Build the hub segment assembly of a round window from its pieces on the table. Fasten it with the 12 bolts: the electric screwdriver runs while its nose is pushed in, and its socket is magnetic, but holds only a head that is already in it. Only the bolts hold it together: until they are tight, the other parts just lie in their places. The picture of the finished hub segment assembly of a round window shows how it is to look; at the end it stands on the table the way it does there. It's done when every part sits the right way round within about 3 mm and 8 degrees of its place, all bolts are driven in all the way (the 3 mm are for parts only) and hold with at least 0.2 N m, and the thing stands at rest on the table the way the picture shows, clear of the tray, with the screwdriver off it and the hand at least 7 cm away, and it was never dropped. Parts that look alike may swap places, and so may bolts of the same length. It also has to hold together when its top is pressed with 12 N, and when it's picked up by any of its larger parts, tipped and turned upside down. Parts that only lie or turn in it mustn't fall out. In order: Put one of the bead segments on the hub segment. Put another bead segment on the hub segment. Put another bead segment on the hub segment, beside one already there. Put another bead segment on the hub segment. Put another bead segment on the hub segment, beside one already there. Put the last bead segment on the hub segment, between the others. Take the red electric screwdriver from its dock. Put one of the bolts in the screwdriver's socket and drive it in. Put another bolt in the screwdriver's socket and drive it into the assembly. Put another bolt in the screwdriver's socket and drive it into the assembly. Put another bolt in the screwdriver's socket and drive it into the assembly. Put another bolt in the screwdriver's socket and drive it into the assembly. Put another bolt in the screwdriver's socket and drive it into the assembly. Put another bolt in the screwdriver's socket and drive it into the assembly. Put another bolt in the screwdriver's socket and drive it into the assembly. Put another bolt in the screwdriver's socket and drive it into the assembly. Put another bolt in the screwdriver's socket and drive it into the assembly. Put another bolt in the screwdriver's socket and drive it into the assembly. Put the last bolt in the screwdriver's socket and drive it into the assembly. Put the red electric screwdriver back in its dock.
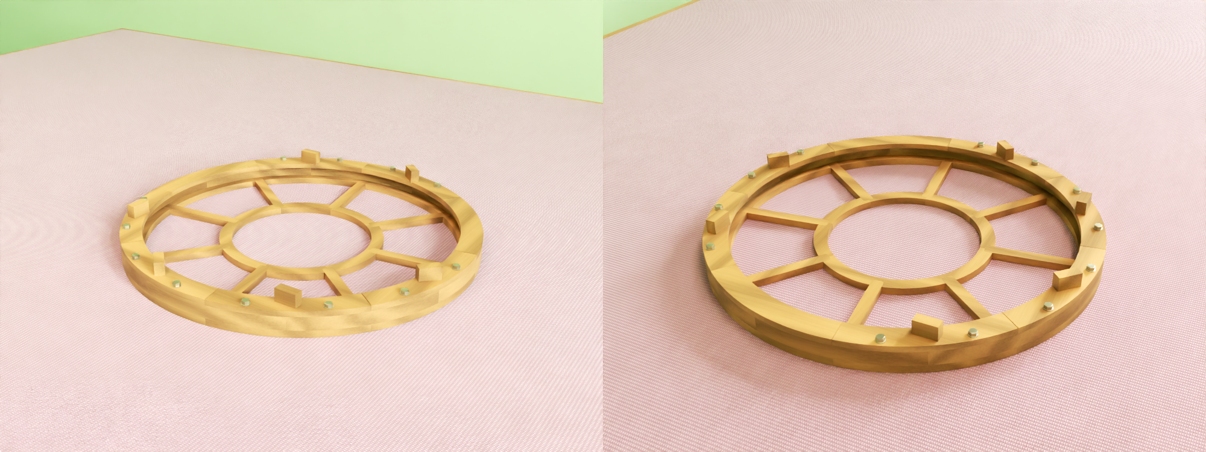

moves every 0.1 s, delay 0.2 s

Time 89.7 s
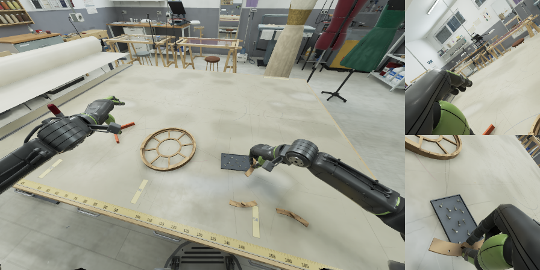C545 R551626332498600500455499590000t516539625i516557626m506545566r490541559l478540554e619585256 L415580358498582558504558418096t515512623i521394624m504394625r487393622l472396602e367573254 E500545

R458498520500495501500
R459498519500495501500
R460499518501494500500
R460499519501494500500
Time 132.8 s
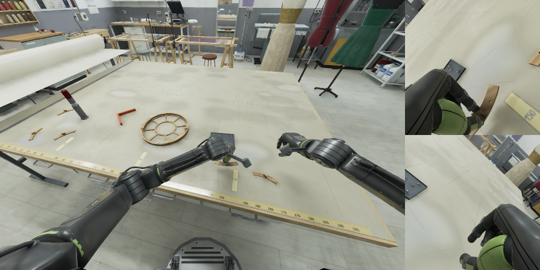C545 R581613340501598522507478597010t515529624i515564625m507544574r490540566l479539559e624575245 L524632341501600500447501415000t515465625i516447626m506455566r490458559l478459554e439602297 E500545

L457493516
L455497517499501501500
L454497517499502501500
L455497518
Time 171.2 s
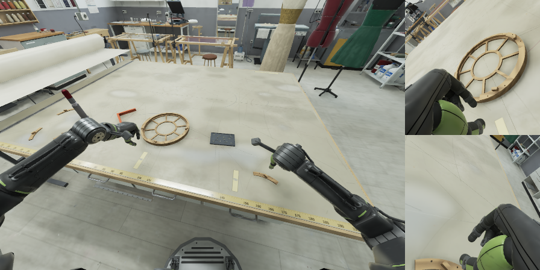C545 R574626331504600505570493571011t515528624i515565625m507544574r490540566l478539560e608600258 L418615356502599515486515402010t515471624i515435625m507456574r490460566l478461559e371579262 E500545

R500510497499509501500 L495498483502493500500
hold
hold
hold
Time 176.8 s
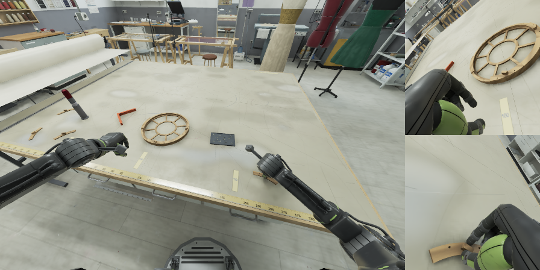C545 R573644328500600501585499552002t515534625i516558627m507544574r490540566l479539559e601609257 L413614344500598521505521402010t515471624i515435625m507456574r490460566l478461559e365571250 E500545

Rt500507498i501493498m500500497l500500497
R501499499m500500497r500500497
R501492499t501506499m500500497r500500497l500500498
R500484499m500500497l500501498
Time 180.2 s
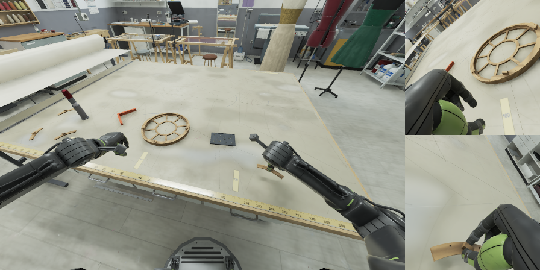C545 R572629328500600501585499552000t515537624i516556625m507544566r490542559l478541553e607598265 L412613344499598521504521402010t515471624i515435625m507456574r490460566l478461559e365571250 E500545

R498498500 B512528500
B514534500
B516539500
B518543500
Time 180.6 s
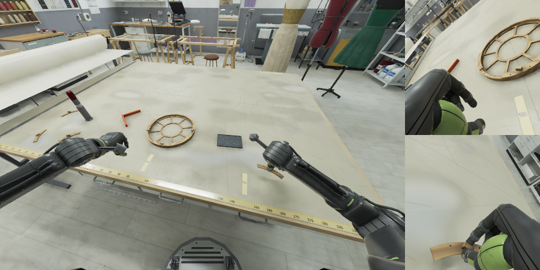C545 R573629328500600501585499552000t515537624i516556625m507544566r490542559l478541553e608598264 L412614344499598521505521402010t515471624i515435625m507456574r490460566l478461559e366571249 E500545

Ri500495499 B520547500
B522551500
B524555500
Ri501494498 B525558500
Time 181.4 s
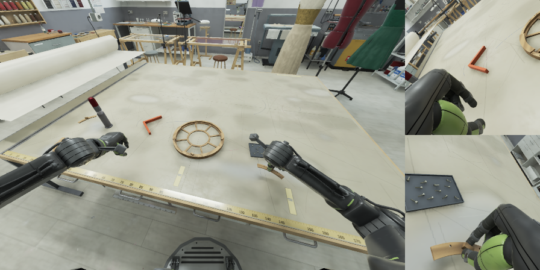C545 R573628328500600501585499552000t516537624i516556626m507544566r490542559l478541553e611598263 L413614344500598521504521402010t515471624i515435625m507456574r490460566l478461559e368571248 E500545

B528566500
B528566500
B528565500
B527564500
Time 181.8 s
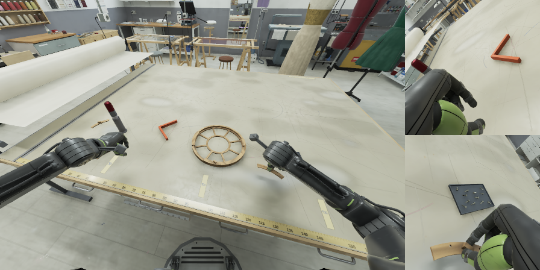C545 R573628328500600501585499552000t516537624i516556626m507544566r490542559l478541553e611598263 L413614344500598521505521402010t515471624i515435625m507456574r490460566l478461559e369571248 E500545

B526563500
B525560500
B524558500
B523555500
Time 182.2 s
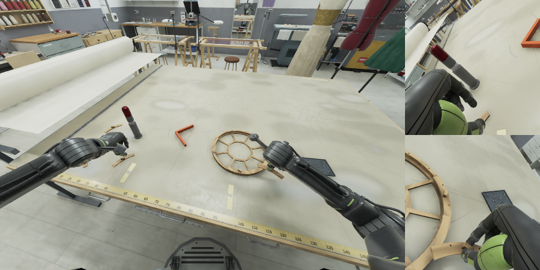C545 R573628328500600501585499552000t516537624i516556626m507544566r490542559l478541553e611598263 L413614344500598521505521402010t515471624i515435625m507456574r490460566l478461559e369571248 E500545

B522551500
B520547500
B518543500
B516538500
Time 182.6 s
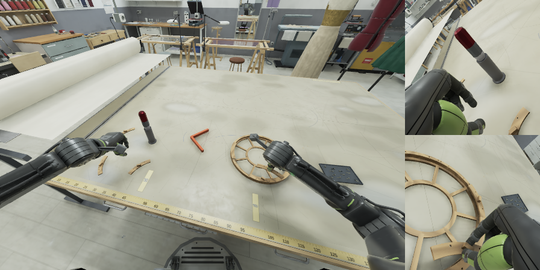C545 R573628328500600501585499552000t516537624i516556626m507544566r490542559l478541553e608598264 L413614343500598521505521402010t515471624i515435625m507456574r490460566l478461559e366571250 E500545

B514533500
B512527500
B509523500
B507517500
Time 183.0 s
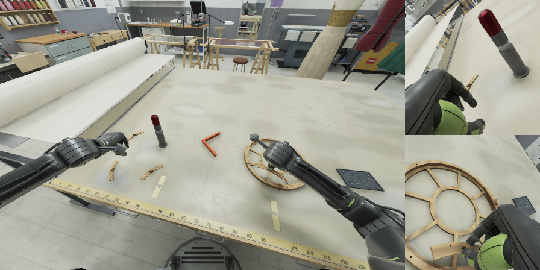C545 R573628328501600501585499552000t516537624i516556626m507544566r490542559l478541553e610598263 L413614343500598521505521402010t515471624i515435625m507456574r490460566l478461559e368571249 E500545

B505510500
B502504500
hold
hold
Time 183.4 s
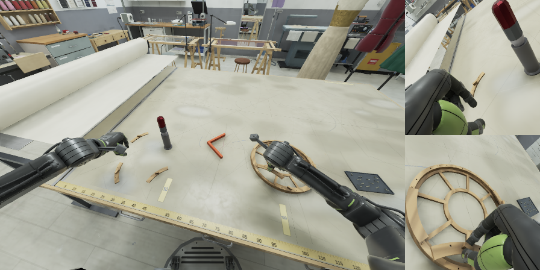C545 R573628328501600501585499552000t516537624i516556626m507544566r490542559l478541553e609598264 L413614343500598521505521402010t515471624i515435625m507456574r490460566l478461559e366571250 E500545

hold
hold
hold
hold
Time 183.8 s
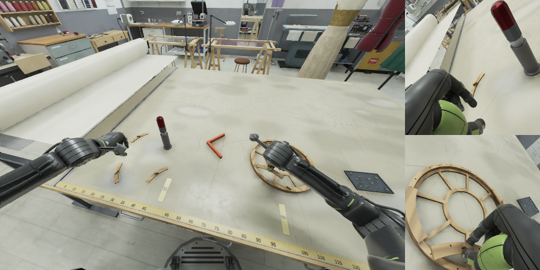C545 R573628328500600501585499552000t516537624i516556626m507544566r490542559l478541553e607598265 L413614344500598521504521402010t515471624i515435625m507456574r490460566l478461559e365571250 E500545

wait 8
Rt501506498
hold
hold
hold
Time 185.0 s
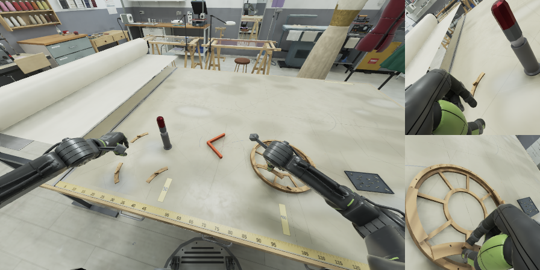C545 R573628328500600501585499552000t516537624i516556626m507544566r490542559l478541553e607598265 L413614344500598521505521402010t515471624i515435625m507456574r490460566l478461559e365571250 E500545

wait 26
R501498500
R506494504500502500500
R514490509501504499500e505490505
R525492516501506499500
R534497522501508499500
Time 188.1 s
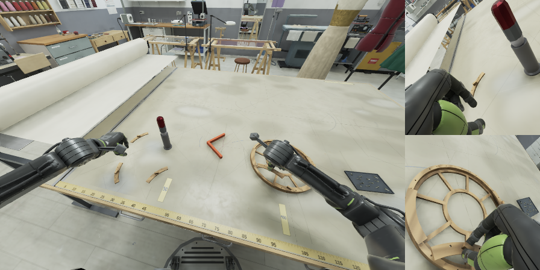C545 R574627329500600501586499551000t515537624i516556626m507544566r490542559l478541553e607597265 L413614344500598521505521402010t515471624i515435625m507456574r490460566l478461559e365571250 E500545

R540499525502509499500
R542498526502510498500
R541498527501510498500e501491509
R539498527502509498500
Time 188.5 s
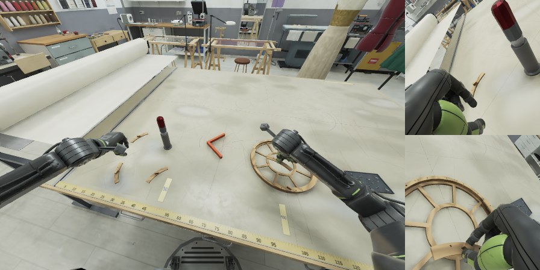C545 R590626340503600502592497539000t515537624i516556626m507544566r490542559l478541553e610592267 L413614344500598521505521402010t515471624i515435625m507456574r490460566l478461559e365571250 E500545

R540498527502509498500
R541499527502509498500t500506498
R541500526502509497500
R539502525502509497500
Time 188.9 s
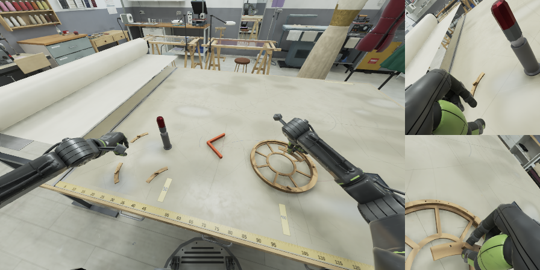C545 R606626350505600503596494527000t515537624i516556626m507544566r490542559l478541553e609590271 L413614344500598521505521402010t515471624i515435625m507456574r490460566l478461559e365571250 E500545

R531507520501508498500
R522514516501506498500
R518520513501504498500
R515522511501504498500
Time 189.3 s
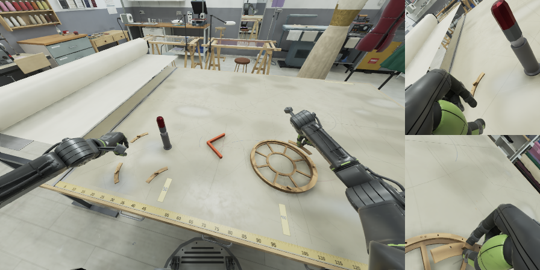C545 R623627361508600503599492514000t515537624i516556626m507544566r490542559l478541553e605588279 L413614343500598521505521402010t515471624i515435625m507456574r490460566l478461559e365571250 E500545

R509514507
Rt502506498
hold
Rt502506499
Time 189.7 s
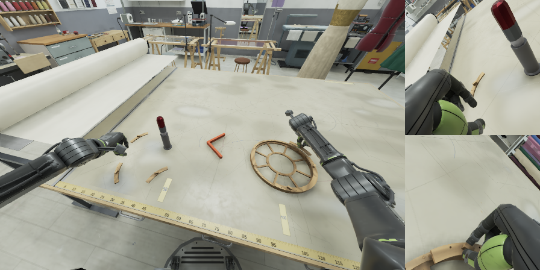C545 R630636365510599503599490508000t515537624i516556626m507544566r490542559l478541553e599588284 L413614343500598521505521402010t515471624i515435625m507456574r490460566l478461559e365571249 E500545

hold
hold
hold
hold
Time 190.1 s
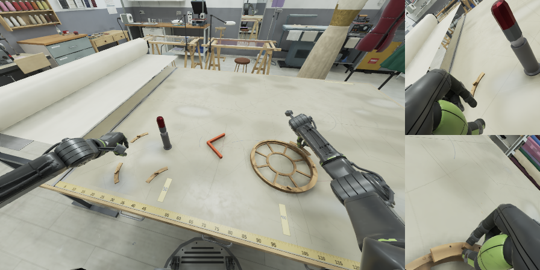C545 R630636366511599503599489508000t515537624i516556626m507544566r490542559l478541553e599588284 L413614343500598521504521402010t515471624i515435625m507456574r490460566l478461559e365571250 E500545

hold
hold
hold
hold
hold
hold
R500499499
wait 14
Rt501506498
hold
hold
hold
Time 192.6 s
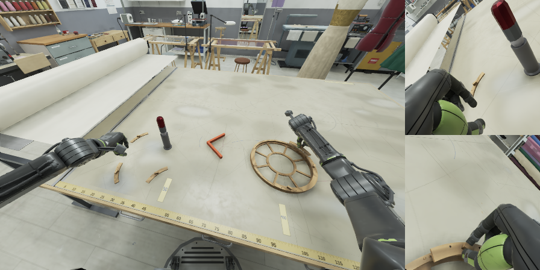C545 R630636366511599503599489508000t515537624i516556626m507544566r490542559l478541553e599588284 L413614343500598521505521402010t515471624i515435625m507456574r490460566l478461559e365571250 E500545

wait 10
Ri501495498
hold
hold
hold
hold
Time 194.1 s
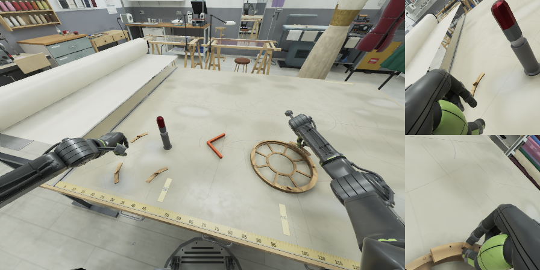C545 R630636366511599503599489508000t515537624i516556625m507544566r490542559l478541553e599588284 L413614343500598521505521402010t515471624i515435625m507456574r490460566l478461559e365571250 E500545

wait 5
R500502499
R500506500500501501500
R499506500
R499503500
R500502498
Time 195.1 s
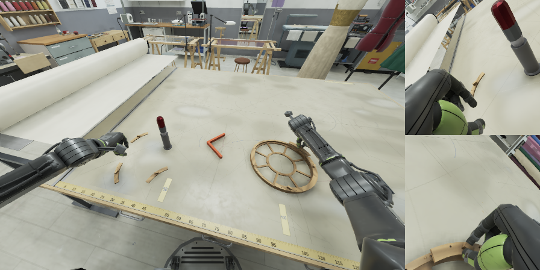C545 R630637366510599503599490508000t515537624i516556625m507544566r490542559l478541553e599589285 L413614343500598521505521402010t515471624i515435625m507456574r490460566l478461559e365571250 E500545

R499501497
R499501497
R499501498
R500501498
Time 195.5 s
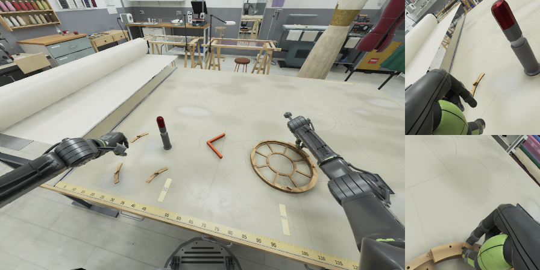C545 R629639365510599503599490508000t515537624i516556625m507544566r490542559l478541553e598589284 L413614343500598521505521402010t515471624i515435625m507456574r490460566l478461559e365571250 E500545

R499500498
hold
hold
Rt500504499i501495499
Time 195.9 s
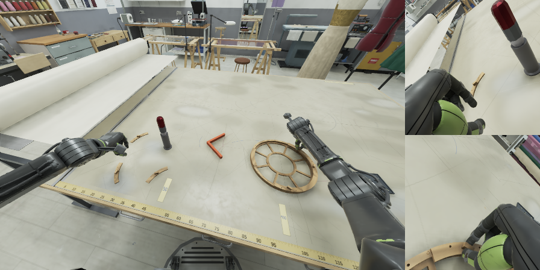C545 R629640365510599503599490508000t515537624i516556625m507544566r490542559l478541553e598590284 L413614343500598521504521402010t515471624i515435625m507456574r490460566l478461559e365571250 E500545

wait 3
R500499499
hold
Ri500495498
hold
hold
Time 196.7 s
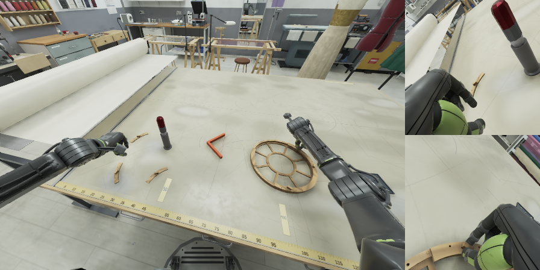C545 R629640365510599503599490508000t516539624i517555626m507544566r490542559l478541553e598590284 L413614343500598521505521402010t515471624i515436625m507456574r490460566l478461559e365571250 E500545

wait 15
Rt499504499
hold
hold
hold
hold
hold
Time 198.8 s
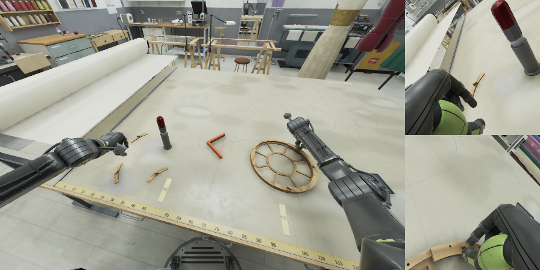C545 R629640365510599503599490508000t515538624i516555625m507544566r490542559l478541553e598590284 L413614343500598521505521402010t515471624i515436625m507456574r490460566l478461559e365571249 E500545

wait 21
Rt500503499i501496499
Rt500501500i500499500
Rt500499500i500501500
Rt500497500i500503500
Rt500495500i499505500
Rt500492500i499508500m500499503r500499503l500499503
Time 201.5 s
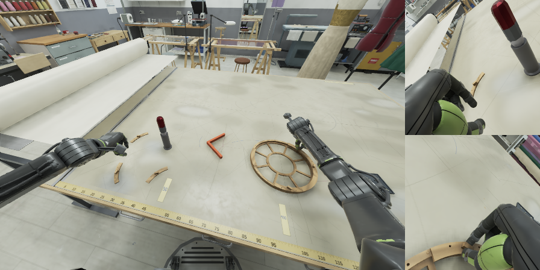C545 R629640365510599503599490508000t515538624i516556626m507544566r490542559l478541553e598590284 L413614343500598521505521402010t515471624i515436625m507456574r490460566l478461559e365571250 E500545

Rm500499505r500499505l500499504
Rm500500506r500499505l500499505
Rm499500505r500499504
Rm499500502l501499502
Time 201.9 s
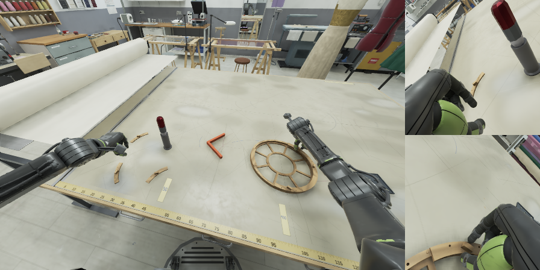C545 R629640365510599503599490508008t515530624i515564625m507543570r490541562l478540556e598590284 L413614343500598521505521402010t515471624i515436625m507456574r490460566l478461559e365571250 E500545

Rm500500502
Rr500500501l500500501
R500498499
R500493499
R500488500
R500481499e506492500
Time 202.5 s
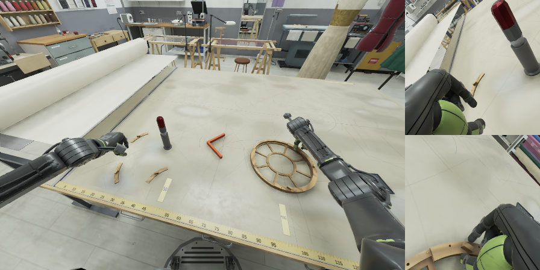C545 R629640365510599503599490508010t515529624i515565625m507543574r490540566l479539559e598590284 L413614343500598521505521402010t515471624i515436625m507456574r490460566l478461559e365571250 E500545

R500479498
R500486498
R500495499
hold
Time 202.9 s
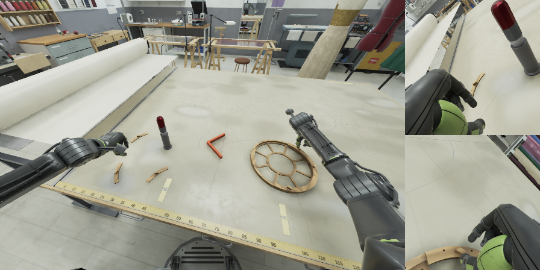C545 R629632365510599503599490508010t515529624i515565625m507543574r490540566l479539560e601587284 L413614343500598521505521402010t515471624i515436625m507456574r490460566l478461559e365571250 E500545

hold
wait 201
R500498499
R500491500 L500492501502500500500
R500483500 L501483503505500500500
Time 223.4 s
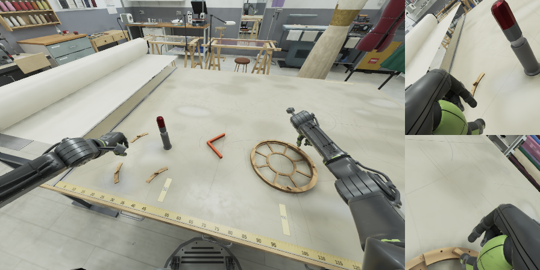C545 R629631365510599503599490508010t515529624i515565625m507543574r490540566l479539560e601587284 L413614343500598521505521402010t515471624i515436625m507456574r490460566l478461559e365571250 E500545

R500485499 L502473505509500501500
L502464508512500501500
L502460511513500500500
L503459513513501500500
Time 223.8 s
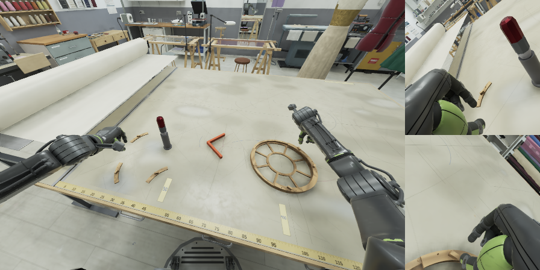C545 R629627365510599503599490508010t515529624i515565625m507543574r490540566l479539560e602585284 L413605346499595531504531405010t515471624i515436625m507456574r490460566l478461559e365570249 E500545

R500499500 L503461516513501501500
L502465519513500501500
L502472517511500501500
L502479513508500500500
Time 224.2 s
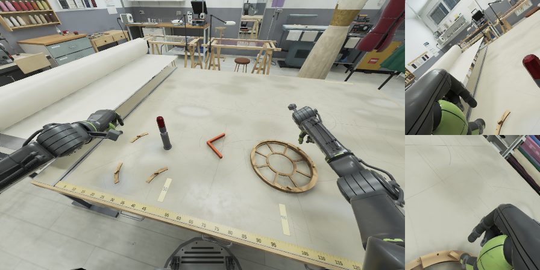C545 R629627365510599503599490508010t515529624i515565625m507543574r490540566l479539560e602585284 L414587354499587549503549413010t515471624i515436625m507456574r490460566l478461559e365569251 E500545

L501488507505500500500
L500495501
hold
hold
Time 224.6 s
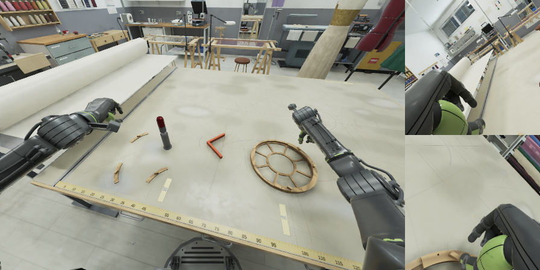C545 R629627365510599503599490508010t515529624i515565625m507543574r490540566l479539560e602585284 L415580359498582558503558418010t515471624i515436625m507456574r490460566l478461559e367573255 E500545

hold
hold
B501503500
L500499499 B503511500
B505522500
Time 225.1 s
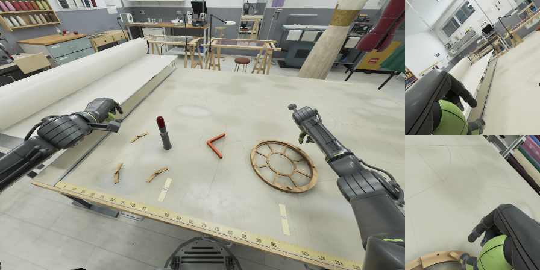C545 R629627365510599503599490508010t515529624i515565625m507543574r490540566l479539560e602585284 L415580359498582558503558418010t515471624i515436625m507456574r490460566l478461559e367573255 E500545

B508532500
B510541500
B512549499
B513554499
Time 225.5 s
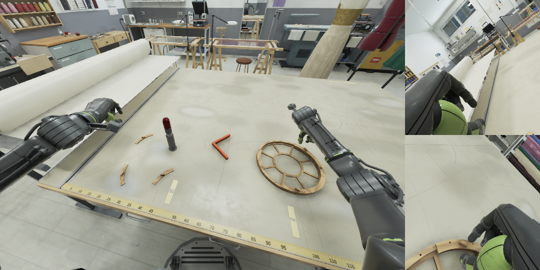C545 R628627365509600503599490508010t515529624i515565625m507543574r490540566l479539560e602585284 L414580359498582558503558418010t515471624i515436625m507456574r490460566l478461559e368573255 E500545

B514558499
B515560500
B515560500
B515558500
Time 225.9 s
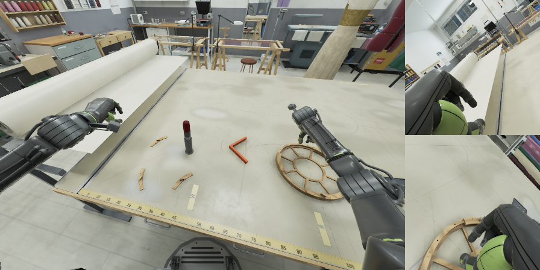C545 R628627365510599503599490508010t515529624i515565625m507543574r490540566l479539560e605585283 L415580359498582558503558418010t515471624i515436625m507456574r490460566l478461559e370573254 E500545

B514555499
B512549499
B510542500
B508532500
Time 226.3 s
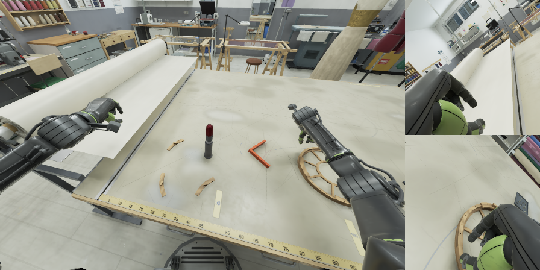C545 R629626365510599503599490508010t515529624i515565625m507543574r490540566l479539560e603585284 L415580359499582558503558418010t515471624i515436625m507456574r490460566l478461559e368573255 E500545

B505522500
B503512500
hold
hold
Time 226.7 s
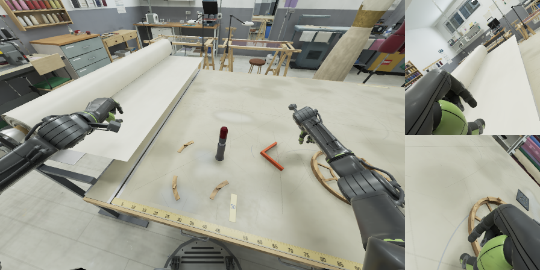C545 R630626365510599503599490508010t515529624i515565625m507543574r490540566l479539560e604585283 L416580359499582558503558418010t515471624i515436625m507456574r490460566l478461559e369573255 E500545

hold
hold
hold
hold
